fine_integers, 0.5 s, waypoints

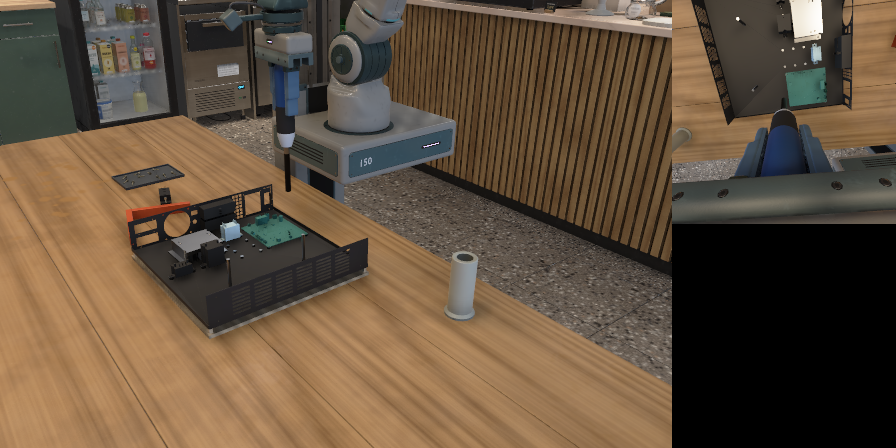R 284 -339 1041, 1 0 -100, -100 3 -1, 33. Base. Camera 1146 -868 1304, -72 54 -43, 59 81 0
28385,-33860,104071,-21854,22514,-65,3260,0,0,0

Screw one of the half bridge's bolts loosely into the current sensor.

9892,-39793,103216,-18372,25492,-21,2261,-4,-4,3
